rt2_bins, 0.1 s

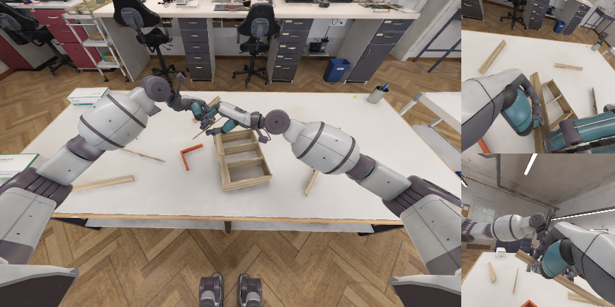R 584 98 298, -5 78 -63, 46 57 67, 7, tips 22 43 153, 29 71 155, 6 71 154. L 668 90 242, -41 -65 -64, -90 16 41, 0, tips 24 -45 133, 27 -68 135, 9 -56 79. Base. Camera 166 1 713, 59 1 -81, 2 -100 0

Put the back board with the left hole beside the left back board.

0 128 127 128 128 128 128 235 128 127 128 128 129 128 128 129 128 128 128 128 128 128 128 255 128 128 128 128 128 128 128 128 128 128 128 128
